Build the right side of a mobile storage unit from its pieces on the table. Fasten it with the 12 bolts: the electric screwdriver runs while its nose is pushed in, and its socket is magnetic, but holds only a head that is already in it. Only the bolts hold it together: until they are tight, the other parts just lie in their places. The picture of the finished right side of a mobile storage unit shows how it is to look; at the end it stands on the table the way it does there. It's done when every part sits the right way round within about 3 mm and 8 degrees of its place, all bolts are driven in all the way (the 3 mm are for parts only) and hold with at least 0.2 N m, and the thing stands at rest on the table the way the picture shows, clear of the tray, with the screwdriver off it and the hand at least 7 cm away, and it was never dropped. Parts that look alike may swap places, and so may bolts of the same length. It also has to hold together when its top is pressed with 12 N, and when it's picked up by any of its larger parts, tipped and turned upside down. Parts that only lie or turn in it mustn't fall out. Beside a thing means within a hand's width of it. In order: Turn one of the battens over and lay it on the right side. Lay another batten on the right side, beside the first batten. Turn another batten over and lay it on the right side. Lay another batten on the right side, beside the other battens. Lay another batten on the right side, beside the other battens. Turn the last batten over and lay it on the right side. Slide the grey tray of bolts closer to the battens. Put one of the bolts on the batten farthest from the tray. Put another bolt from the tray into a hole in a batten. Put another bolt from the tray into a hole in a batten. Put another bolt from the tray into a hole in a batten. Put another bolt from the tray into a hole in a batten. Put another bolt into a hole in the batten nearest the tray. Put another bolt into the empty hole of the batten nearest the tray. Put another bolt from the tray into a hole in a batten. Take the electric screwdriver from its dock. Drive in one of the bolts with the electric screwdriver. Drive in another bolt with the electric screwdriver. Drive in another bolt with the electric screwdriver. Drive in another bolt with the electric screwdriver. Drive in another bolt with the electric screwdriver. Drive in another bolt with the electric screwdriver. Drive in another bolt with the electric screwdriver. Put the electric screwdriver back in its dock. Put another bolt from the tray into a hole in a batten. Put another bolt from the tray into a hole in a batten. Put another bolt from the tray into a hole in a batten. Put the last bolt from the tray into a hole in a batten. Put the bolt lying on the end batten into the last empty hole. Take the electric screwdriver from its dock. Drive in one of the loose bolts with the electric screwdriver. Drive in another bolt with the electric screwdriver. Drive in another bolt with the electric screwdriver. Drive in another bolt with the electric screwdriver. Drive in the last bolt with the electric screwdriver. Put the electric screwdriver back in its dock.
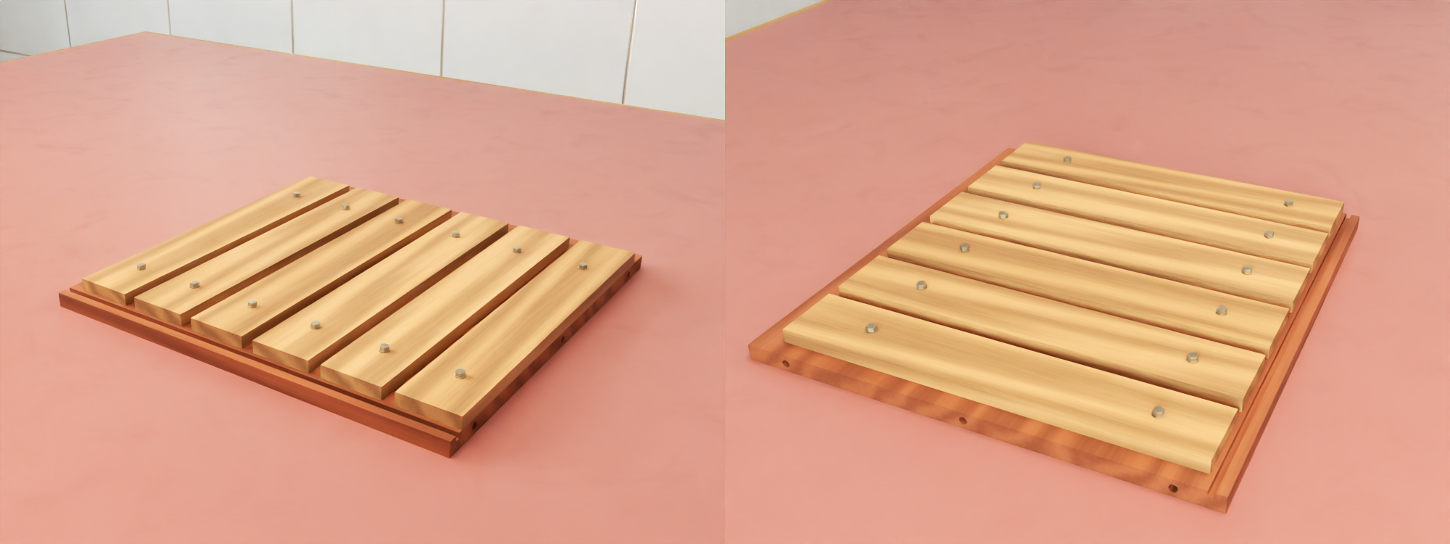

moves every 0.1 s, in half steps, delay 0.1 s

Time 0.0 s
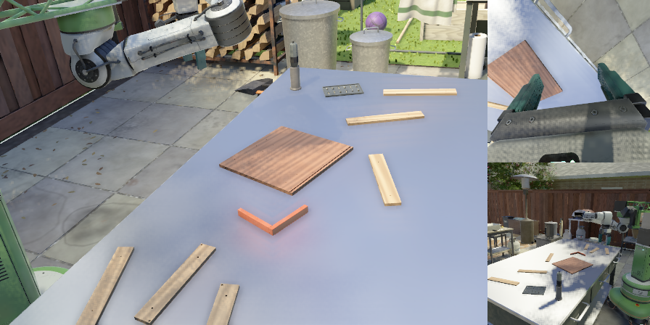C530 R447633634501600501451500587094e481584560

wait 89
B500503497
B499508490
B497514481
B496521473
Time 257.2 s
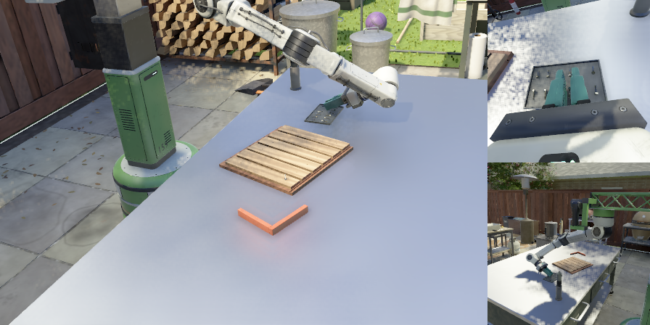C530 R553696670419547536540500592013e531628632

R474516511500498500500
R487514505
R495512503
hold
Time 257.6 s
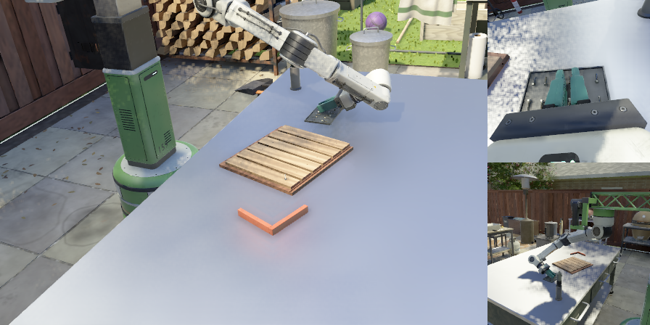C530 R549699672418546534539499592013e529629630

hold
R500500500500500500494
hold
hold
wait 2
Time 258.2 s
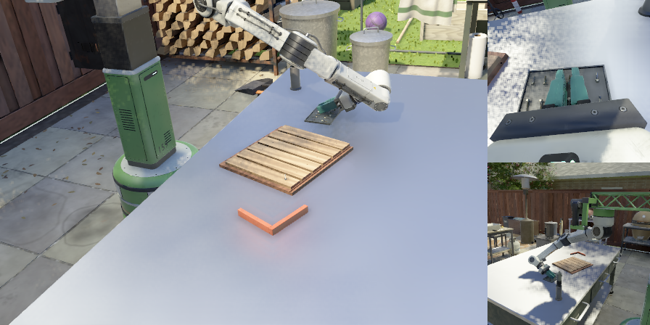C530 R549700672418546534539500592009e529630630

R500500500500500500497
hold
hold
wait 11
R500494500
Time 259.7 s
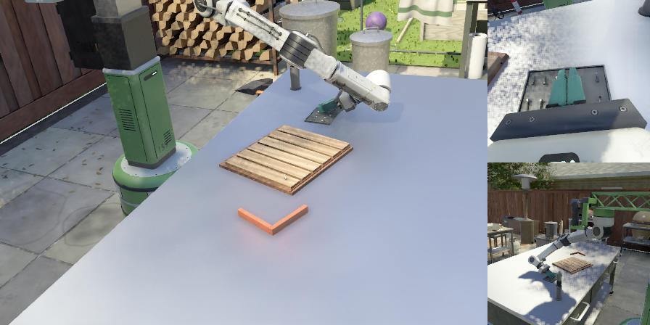C530 R549700672418546534539500592006e529630631

R500480500
R498462492498502496500
R492448471495506489500
R483444444490512480500
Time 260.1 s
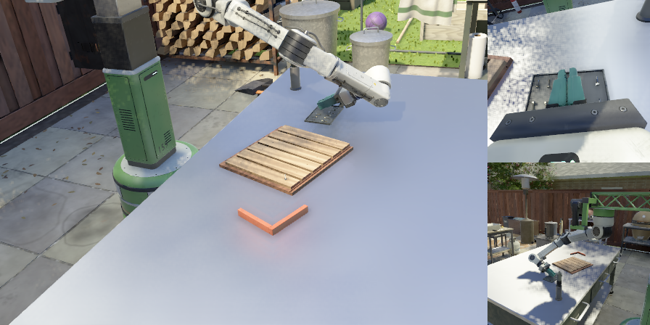C530 R548695671420548535540500592006e528627628

R475456421486516471500
R472474404482518464500
R468492397479520463500e396432423
R467500396477520464500
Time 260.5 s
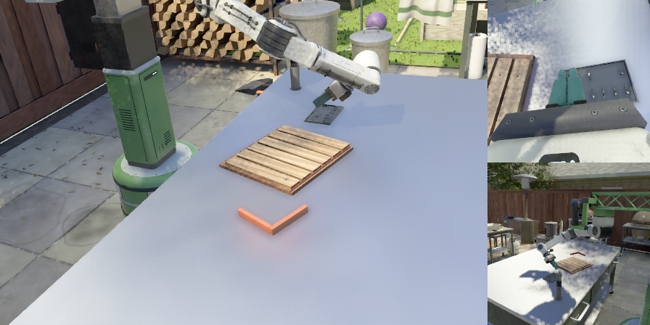C530 R543687653437568536550500587006e512614611

R466504394476520465500
R468504393474520466500
R469506390472520467500
R469504390472520467500
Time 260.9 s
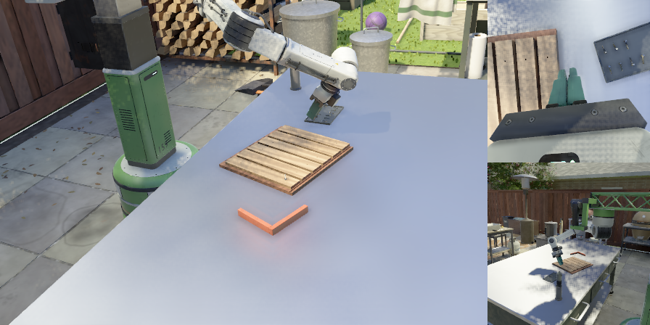C530 R535688628464589528564501577006e483600598

R469502390470520468500
R467502391469522469500
R466502389467522470500
R465502387466520472500
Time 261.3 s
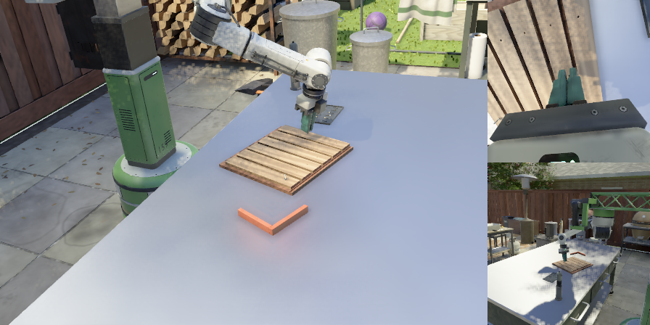C530 R529689608486598513574501567006e467594596

R465502387465520475500
R466500389465520475500
R468500397466520477500
R470502410470518481500
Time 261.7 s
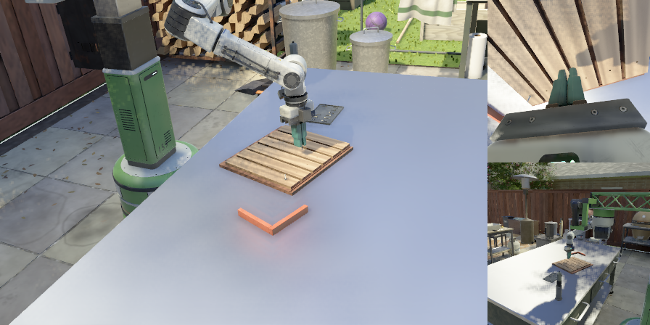C530 R522689585505599489583502555006e450589597

R475506423475514486500
R481508436478510488500
R487512457485508492500
R492516475489506496500
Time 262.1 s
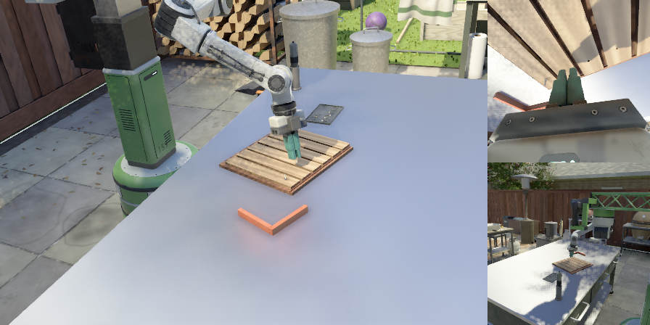C530 R517691569513595471588502547006e443589599

R496520488495502498500
R498518496
R500510500
hold
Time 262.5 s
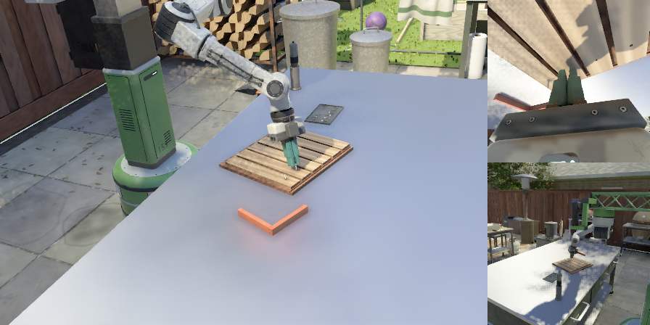C530 R516694567514594468589502545006e442591598

hold
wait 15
R500504500
R500508500
R500508500
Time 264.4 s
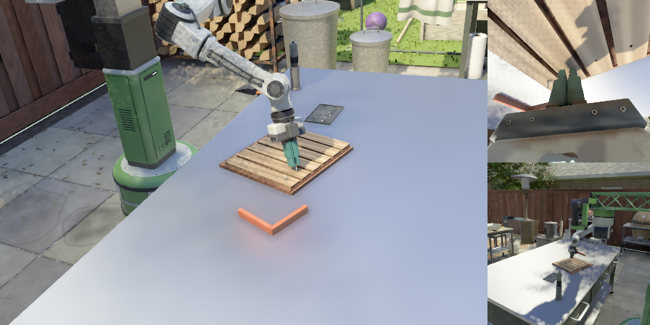C530 R516695567514594468589502545006e443591598

R498506501
R498506501
R500506500
hold
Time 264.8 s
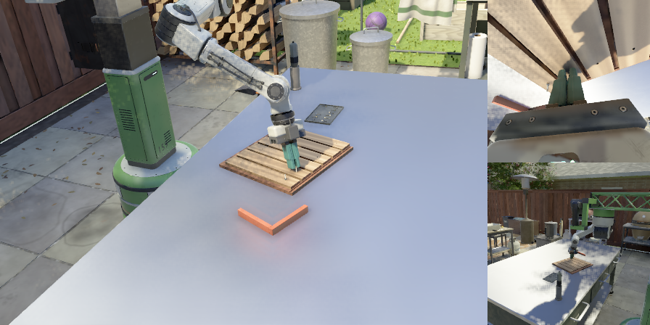C530 R516696567514594468589502545006e443593598

R501504502
hold
hold
hold
hold
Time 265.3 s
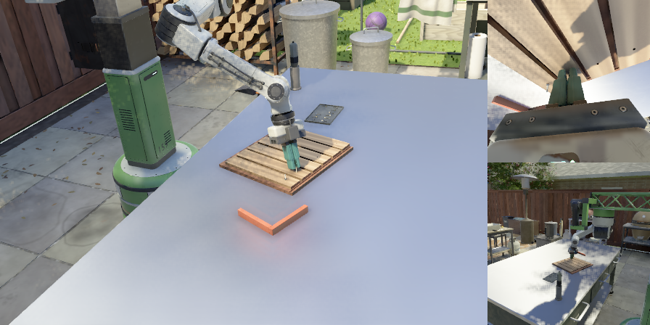C530 R516696567514594468589503545006e443593598

hold
R501502502
R501498502
hold
R499498503
hold
R500502500
hold
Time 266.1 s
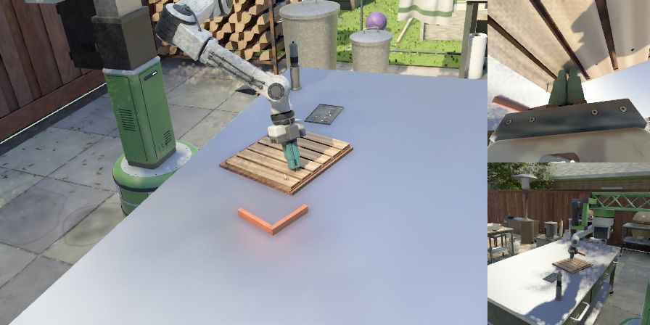C530 R517696568514594468589502545006e443592598

R501502502
hold
R499500503
R498500501
R497500499
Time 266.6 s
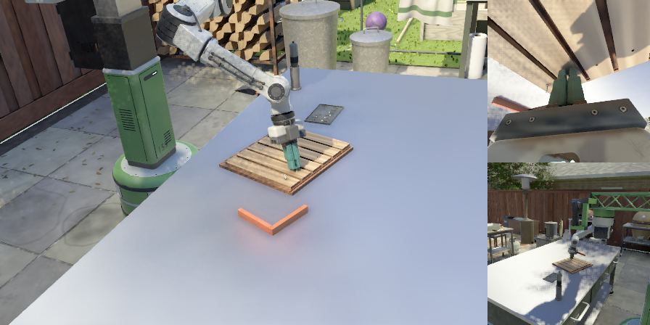C530 R517697568514594468589502545006e443593598

hold
R499500498
R500500500
hold
R501500502
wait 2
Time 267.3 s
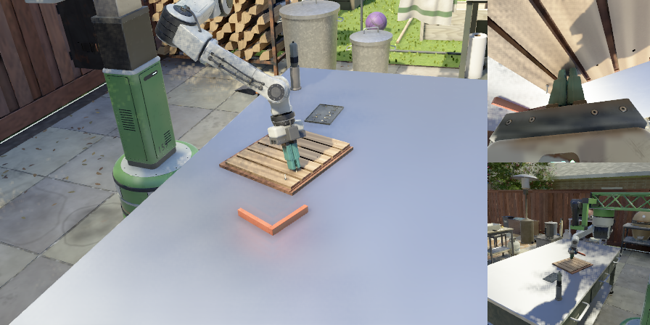C530 R517697567514594468589502545006e443593598

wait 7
R500500500
R500502500500500500507
hold
hold
hold
hold
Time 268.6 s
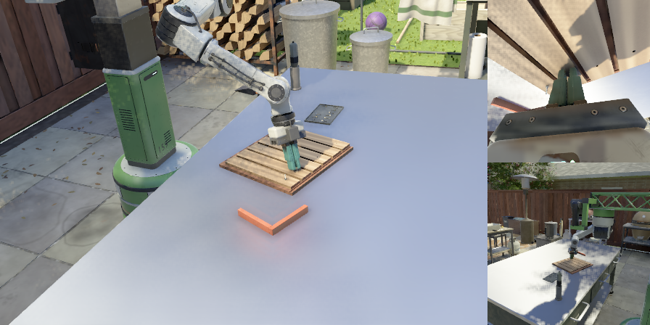C530 R517697567514594468589502545011e443593598

hold
R498496501
R498484501
R502472504503500501500
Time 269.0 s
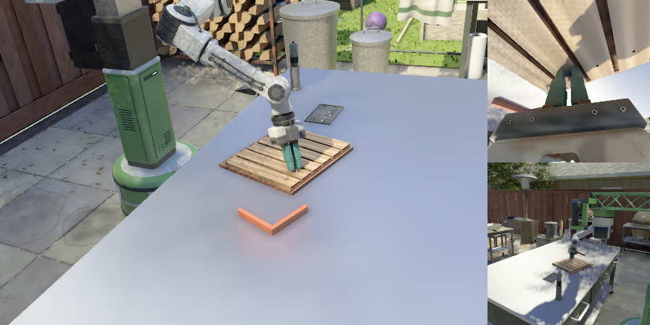C530 R517697568514594468589502545013e443593598

R514466522509496504500
R525468545518490509500
R540478574528484515500
R549486592535482520500
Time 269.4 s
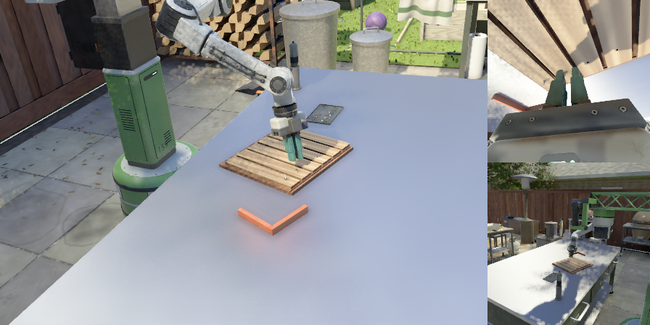C530 R519691572512596475588502548013e445589598

R554492603537480524500
R554496603538480526500
R553498601536480527500
R553498601537480528500
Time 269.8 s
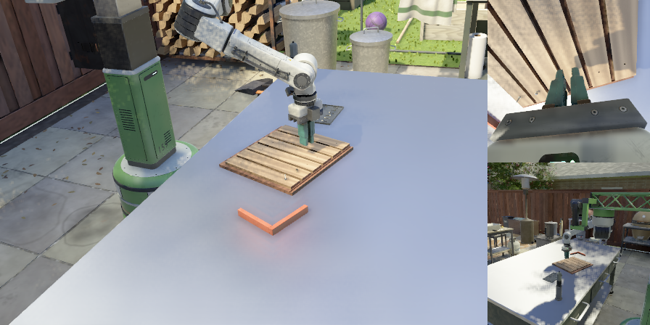C530 R530689592497600500580502561013e459591596

R553498601535480529500
R552498599534478532500
R552496597532478533500
R552494597531480534500
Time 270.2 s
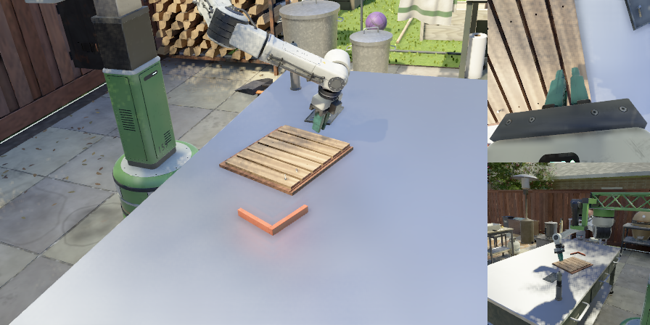C530 R541689613474594523569501572013e482598597

R550494598529480535500
R547494597527480536500
R549496596525480537500
R552496593525480537500
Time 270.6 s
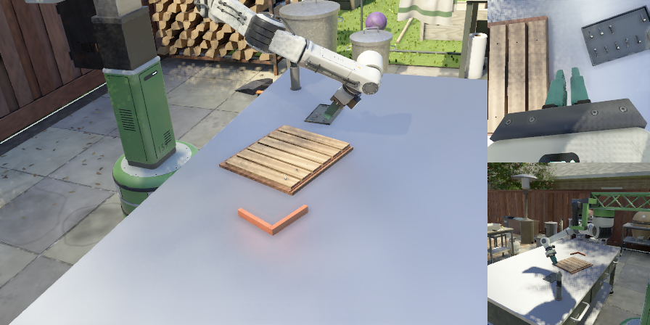C530 R552687633448577536557500582013e507608607

R548500586523482536500
R541504576518484531500
R529510557512488523500e574536593
R520514539509492518500e560512579
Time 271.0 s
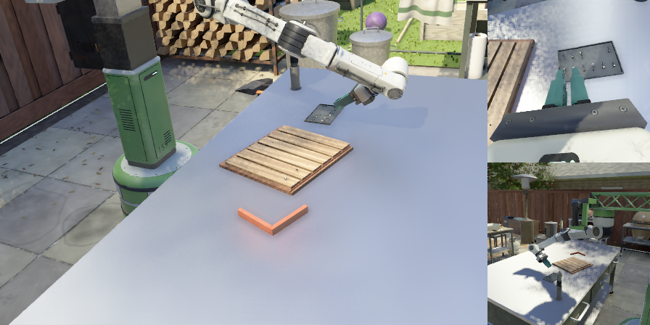C530 R562687651426555539546499589013e530621627

R514516522505494511500e547502561
R510518511
R504514503
R499510498
